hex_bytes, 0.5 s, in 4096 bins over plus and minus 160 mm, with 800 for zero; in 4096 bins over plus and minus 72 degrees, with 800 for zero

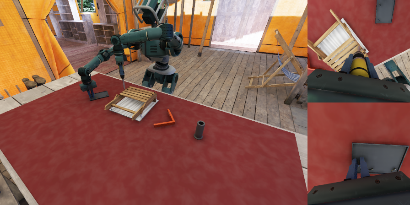R -514 583 938, 0 100 0, 75 0 66, 10. L -231 372 911, -1 100 0, -18 0 98, 34. Base. Camera 598, -1 57 82, 100 2 0

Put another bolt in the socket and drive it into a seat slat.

800800800800800800E8880E802805800800800FFF800800800
